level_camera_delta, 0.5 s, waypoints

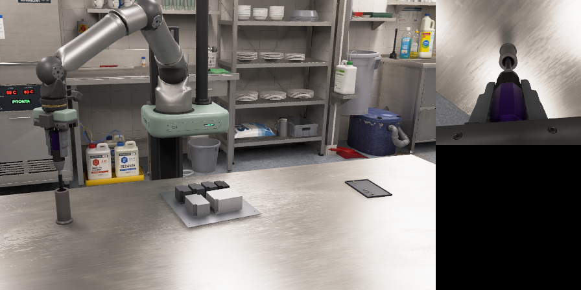R -439 381 1183, 0 100 -2, 94 0 -35, 31. Base. Camera 595, 0 29 96, 100 -2 0

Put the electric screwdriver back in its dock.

R500559501500500500469
